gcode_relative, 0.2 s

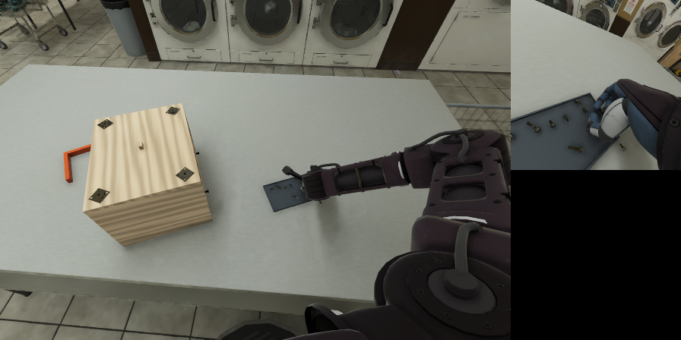R 441 -364 10, 25 12 -96, 44 -90 0, 2, tips 15 29 91, 15 50 92, 5 37 62, -8 34 55, -18 33 50. Base. Head -26 51. Camera 119 -36 630, 56 -27 -78, -44 -90 0

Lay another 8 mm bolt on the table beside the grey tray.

G91 G1 X2.4 Y1.5 Z-0.5 A0.0 B0.0 C0.0 S1.6
